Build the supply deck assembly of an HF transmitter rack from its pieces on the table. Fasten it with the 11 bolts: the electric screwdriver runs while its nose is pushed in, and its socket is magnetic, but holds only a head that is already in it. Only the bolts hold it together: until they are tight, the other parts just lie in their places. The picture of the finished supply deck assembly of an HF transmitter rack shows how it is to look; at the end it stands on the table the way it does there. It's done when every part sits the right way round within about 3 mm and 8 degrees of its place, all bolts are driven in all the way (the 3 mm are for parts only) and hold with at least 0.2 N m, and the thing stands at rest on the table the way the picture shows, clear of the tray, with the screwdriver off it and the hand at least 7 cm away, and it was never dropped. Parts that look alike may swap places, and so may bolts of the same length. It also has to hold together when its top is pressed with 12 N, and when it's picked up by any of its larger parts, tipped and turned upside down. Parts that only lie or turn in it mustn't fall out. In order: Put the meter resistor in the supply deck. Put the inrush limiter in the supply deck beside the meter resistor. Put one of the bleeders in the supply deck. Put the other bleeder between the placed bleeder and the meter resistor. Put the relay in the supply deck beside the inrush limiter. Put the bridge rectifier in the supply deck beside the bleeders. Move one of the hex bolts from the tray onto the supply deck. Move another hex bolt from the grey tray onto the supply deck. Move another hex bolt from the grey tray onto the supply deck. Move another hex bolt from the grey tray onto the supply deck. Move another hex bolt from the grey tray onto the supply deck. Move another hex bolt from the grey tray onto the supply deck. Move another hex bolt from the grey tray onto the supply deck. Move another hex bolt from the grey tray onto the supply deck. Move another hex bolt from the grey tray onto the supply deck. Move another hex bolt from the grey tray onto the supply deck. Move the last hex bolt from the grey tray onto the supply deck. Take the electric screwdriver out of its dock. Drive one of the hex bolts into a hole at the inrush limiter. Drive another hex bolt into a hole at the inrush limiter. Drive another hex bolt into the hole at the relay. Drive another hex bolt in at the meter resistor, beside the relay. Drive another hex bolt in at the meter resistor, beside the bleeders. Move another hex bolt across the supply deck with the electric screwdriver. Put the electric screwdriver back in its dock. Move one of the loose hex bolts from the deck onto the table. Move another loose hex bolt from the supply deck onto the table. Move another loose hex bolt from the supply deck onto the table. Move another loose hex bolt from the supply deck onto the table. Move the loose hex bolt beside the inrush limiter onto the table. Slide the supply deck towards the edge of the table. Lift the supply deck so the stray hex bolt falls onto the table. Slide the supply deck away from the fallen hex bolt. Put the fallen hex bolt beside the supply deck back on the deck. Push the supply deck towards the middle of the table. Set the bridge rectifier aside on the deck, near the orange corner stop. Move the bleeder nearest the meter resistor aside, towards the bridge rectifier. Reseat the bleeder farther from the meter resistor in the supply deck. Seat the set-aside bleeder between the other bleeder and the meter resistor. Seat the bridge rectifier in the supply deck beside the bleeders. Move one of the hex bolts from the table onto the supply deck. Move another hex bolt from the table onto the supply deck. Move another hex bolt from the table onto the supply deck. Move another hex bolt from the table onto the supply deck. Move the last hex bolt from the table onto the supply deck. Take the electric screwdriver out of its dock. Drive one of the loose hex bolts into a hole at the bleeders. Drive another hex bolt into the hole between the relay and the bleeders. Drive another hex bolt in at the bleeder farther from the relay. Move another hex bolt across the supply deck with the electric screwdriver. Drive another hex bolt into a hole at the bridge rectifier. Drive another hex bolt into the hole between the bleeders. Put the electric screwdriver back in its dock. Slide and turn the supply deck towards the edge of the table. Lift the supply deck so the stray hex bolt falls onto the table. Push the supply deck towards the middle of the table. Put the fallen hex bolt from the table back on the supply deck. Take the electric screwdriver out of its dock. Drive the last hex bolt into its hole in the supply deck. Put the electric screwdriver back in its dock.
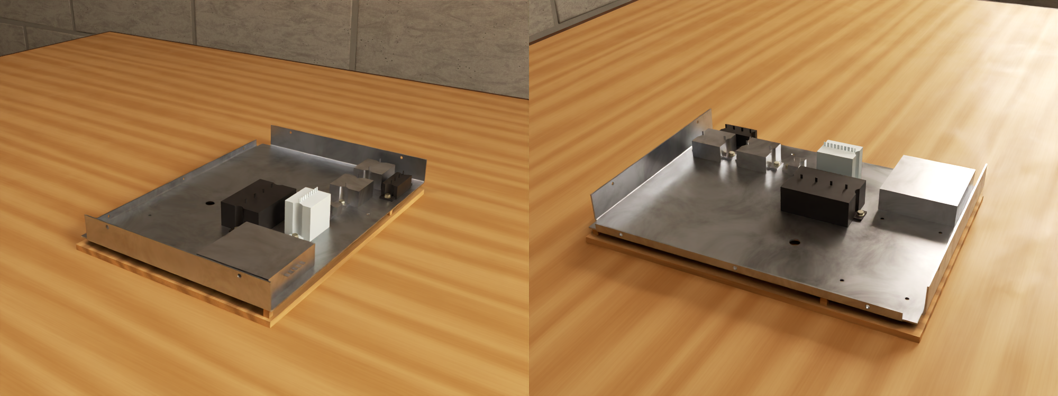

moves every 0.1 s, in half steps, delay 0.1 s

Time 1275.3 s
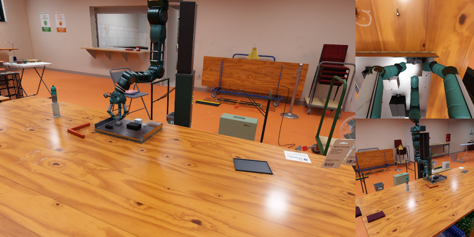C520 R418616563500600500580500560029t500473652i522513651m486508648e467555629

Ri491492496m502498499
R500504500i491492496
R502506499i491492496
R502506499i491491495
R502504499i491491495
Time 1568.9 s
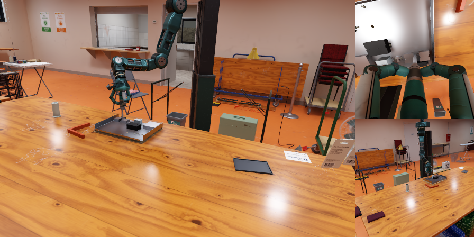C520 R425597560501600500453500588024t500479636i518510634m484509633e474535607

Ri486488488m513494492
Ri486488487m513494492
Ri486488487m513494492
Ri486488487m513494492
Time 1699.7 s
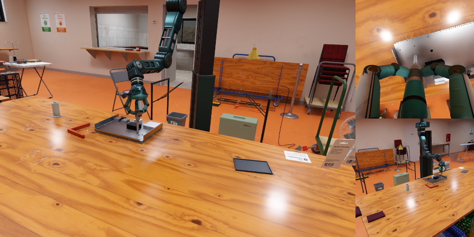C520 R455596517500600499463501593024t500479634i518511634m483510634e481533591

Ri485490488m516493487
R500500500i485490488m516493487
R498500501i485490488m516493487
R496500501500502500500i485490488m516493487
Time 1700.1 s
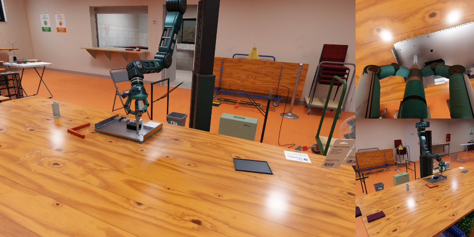C520 R455596517500600499463501593024t500479634i518511634m483510634e481533591

R488500502500506500500i485490488m516493487
R484500503499508498500i485490488m516493487
R480500507500512497500i485490488m516493487
R475500510500514497500i485490488m516493487
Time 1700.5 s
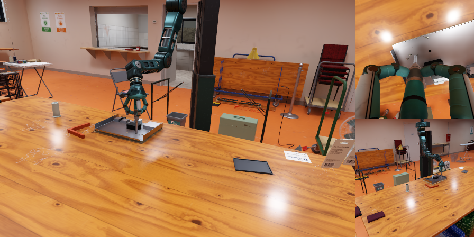C520 R453596517500600499466501594024t500479634i518511634m483510634e480533591

R471500511500514500500i485490488m516493487
R471500511500514500500i485490488m516493487
R474500509500512500500i485490488m516493487
R480502507500508500500i485490488m516493487
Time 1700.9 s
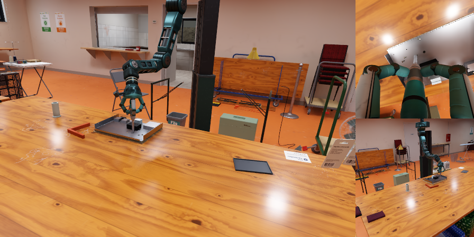C520 R448596519501600499476502597024t500479634i518511634m483510634e478533592

R485502504i485490488m516493487
R490502503i485490488m516493487
Ri485490488m516493487
Rm516493487
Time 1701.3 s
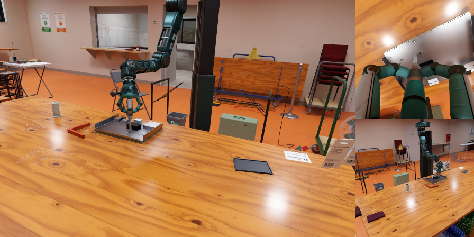C520 R444596520501600499479502598024t500479634i518511634m483510633e477532592

Rm516493487
Rm516493487
Rm516493487
Rm516493487
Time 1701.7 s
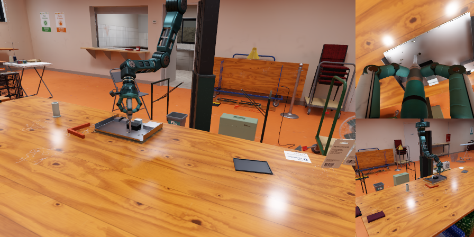C520 R444596520501600499479502598024t500479634i518511634m483510633e477532592

Rm516493487
R498500501m516493487
Rm516493487
R497498500m516493487
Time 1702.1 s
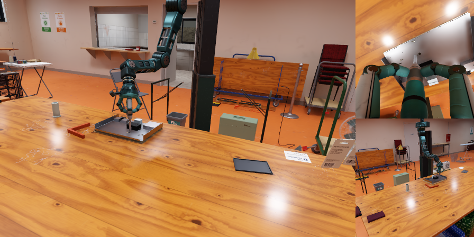C520 R444596520501600499479502598024t500479634i518511634m483510633e477532592

Ri485490487m516493487
Ri484490487m516493487
Rm516493487
Rm516493487
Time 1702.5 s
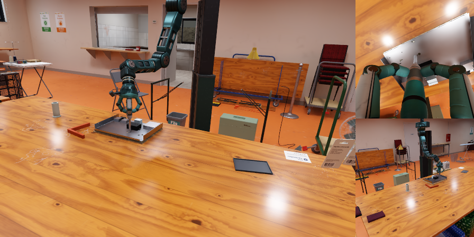C520 R444596521501600499479501598024t500479634i518511634m483510634e477532592

Rm516493487
Rm516494487
Ri484490487m516494487
Ri484490487m516494487
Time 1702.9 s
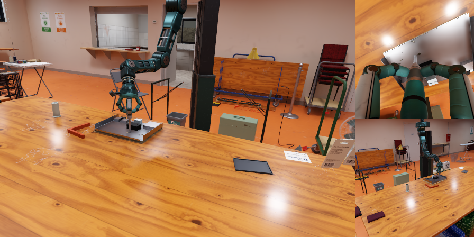C520 R444596520501600499479501598024t500479634i518511634m483510634e477532592

Ri484490487m516494487
Ri484490487m516494487
Ri484490487m516494487
Ri484490487m516494487
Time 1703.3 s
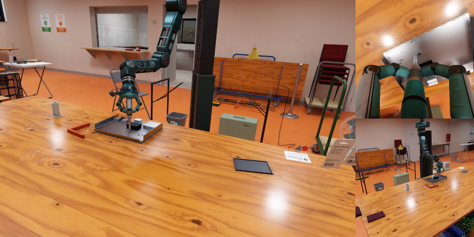C520 R444596520501600499479501598024t500479634i518511634m483510634e477532592

Ri484490487m516494487
R496498501497500497500i484490487m516494487
R491498502498500494500i484490487m516494487
R490498503498500494500i484490487m516494487
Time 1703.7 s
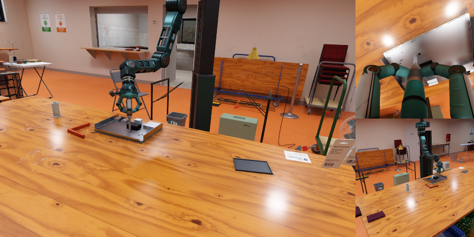C520 R444596520502600498479502598024t500479634i518511634m483510634e477532592

R490496503496500493500i484490487m516494487
R488496505496500493500i484490487m516494487
R487496506495500491500i484490487m516494487
R488498507497500490500i484490487m516494487
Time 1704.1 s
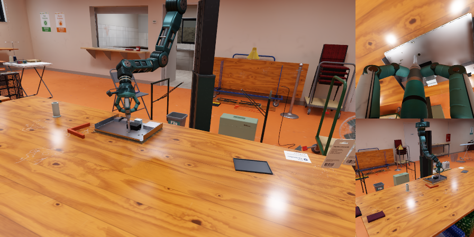C520 R441596521507600496479506598024t500479634i518511634m483510634e474531592

R488498507497500490500i484490487m516494487
R487498506495500491500i484490487m516494487
R487500506495500491500i484490487m516494487
R487500506497500490500i484490487m516494487
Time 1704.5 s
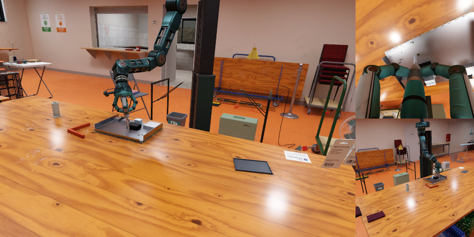C520 R439596522514599493480510597024t500479634i518511634m483510634e471530592

R487500506497500490500i484490487m516494487
R488500505496500493500i484490487m516494487
R491502505496502493500i484490487m516494487
R494502505498500494500i484490487m516494487
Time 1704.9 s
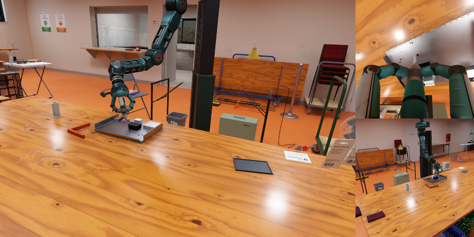C520 R436596523521597490480514597024t500479634i518511634m483510634e467529591

R495500504498500494500i484490487m516494487
R494498502i484490487m516494487
Ri484490487m516494487
R497498500i484490487m516494487
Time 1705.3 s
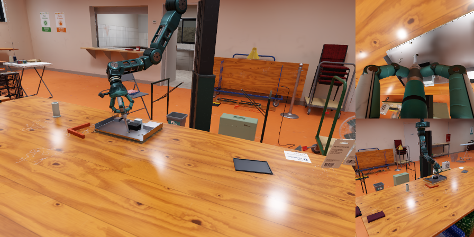C520 R435596524525596488481516597024t500479634i518511634m483510634e465528591

Ri484490487m516494487
R498498501i484490487m516494487
R498498504i484490487m516494487
R495498504i484490487m516494487
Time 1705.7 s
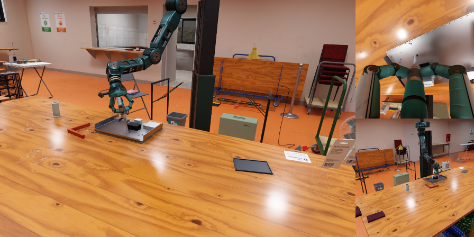C520 R435596524525596489481516597024t500479634i518511634m483510634e464527591

R493496504i484490487m516494488
R489496506t500510495i484490487m516494488
R489498506i484490487m516494488
R491502505i484490487m516494488
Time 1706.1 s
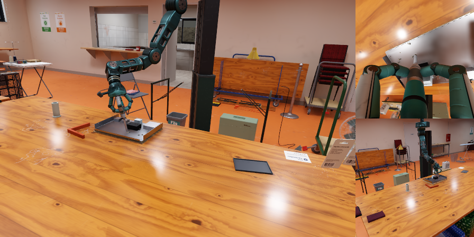C520 R433596525525596489481516597024t500479635i518511634m483510634e464527591

R493504504t500510494i484490487m516494487
R494502502i484490487m516494487
R496500501i484490487m516494487
Ri484490487m516494488
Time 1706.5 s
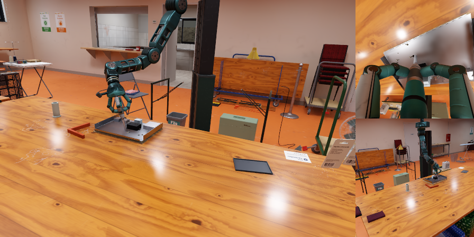C520 R432597526525596489481516597024t500479635i518511634m483510634e462526591

Ri484490487m516494488
Ri484490487m516494488
Ri484490487m516494488
Ri484490487m516494488
Ri484490487m516494488
R500500500i484490487m516494488
R500502497i484490487m516494488
R500504497i484490487m516494488
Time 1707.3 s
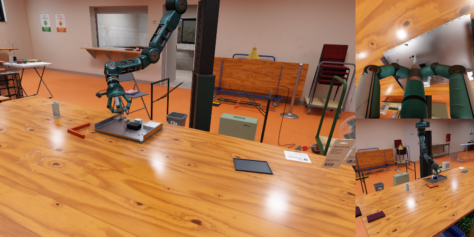C520 R432597526525596489481516597024t500479635i518511634m483510634e462526590

R500504500i484490487m516494488
Ri484490487m516494488
R501502502i484490487m516494488
Ri484490487m516494488
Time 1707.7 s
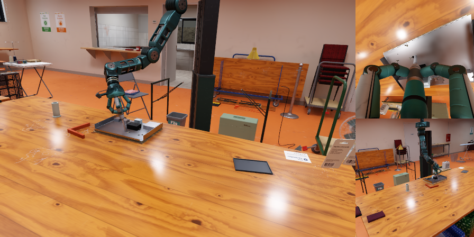C520 R432598525525596488481517597024t500479635i518511634m483510634e462526590

Ri484490487m516494488
Ri484490487m516494488
Ri484490487m516495488
Rm516495488
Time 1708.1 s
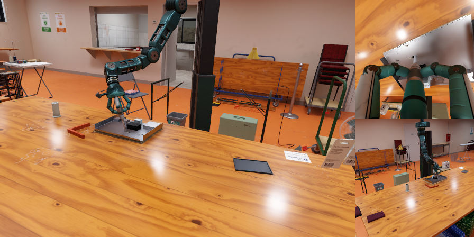C520 R432598525525596488481517597024t500479635i518511634m483510634e462526590

Rm516495488
Rm516495488
Rm516495488
Rm516495488
Rm516495488
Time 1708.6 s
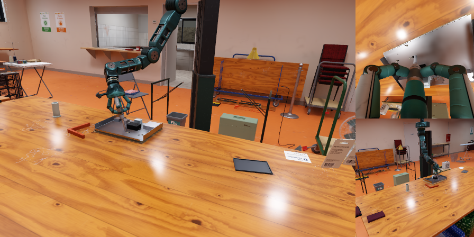C520 R432598525525596488481517597024t500479635i518511634m483510634e462526590

R503498500501500502500m516495488
R506494498501500504500m516495488
R511490494503500510500m516495488
R516486492506500516500m516495488
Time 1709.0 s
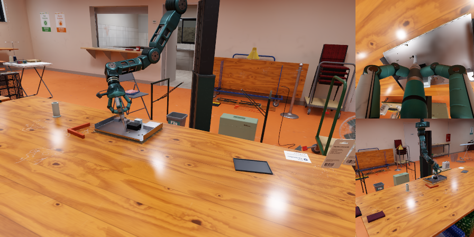C520 R432598525524596489481516597024t500479635i518511634m483510634e463527591

R522490489508500519500m516495488
R527494488509500521500m516495488
R527496488509500521500m516495488
R525496490508500519500m516495488
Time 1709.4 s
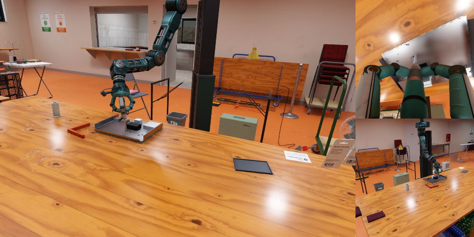C520 R436596523511599494480508598024t500479635i518511634m483510634e470530592

R519496489506500513500m516495488
R516498494m516495488
R512498495m516495488
R510500497i483490486m516495488
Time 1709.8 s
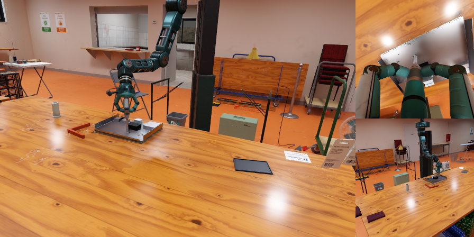C520 R440596522501600499479501598024t500479635i518511634m483510634e475532592

R512500495m516495488
R512500495m516495488
R512500495m516495488
R509498495m516495488
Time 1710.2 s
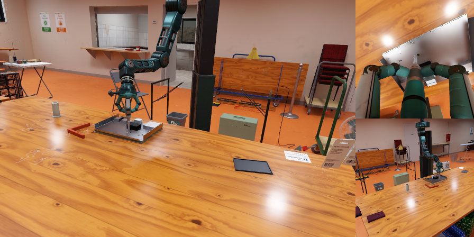C520 R443596521501600499479501598024t500479635i518511634m483510634e476532592

R506496498m516495488
R502490499m516495488
R500490500m516495488
Rm516495488
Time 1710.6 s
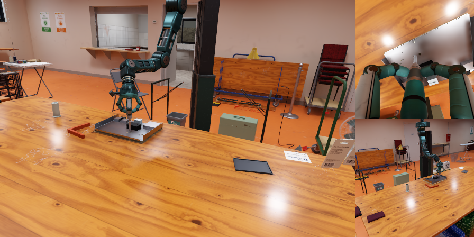C520 R444595520501600499479501598024t500479635i518511634m483510634e477532592

Rm516495488
Rm516495488
Rm516495488
Rm516495488
Rm516495488
R503490503m516495488
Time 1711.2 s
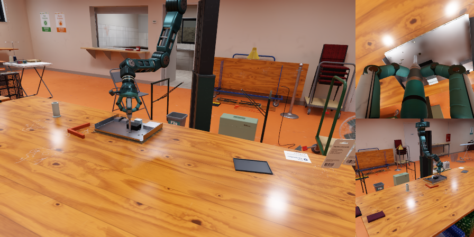C520 R444595520502600499479502598024t500479635i518511634m483510634e477532592

R508476504m516495488
R512464505m516495488
R514460507m516495488
R512468505m516495488
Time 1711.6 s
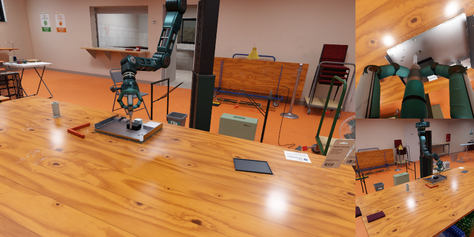C520 R446590521501600499479502598024t500479635i518511634m483510634e478533593

R508484504m516495488
Rm516495488
Rm516495488
Rm516495488
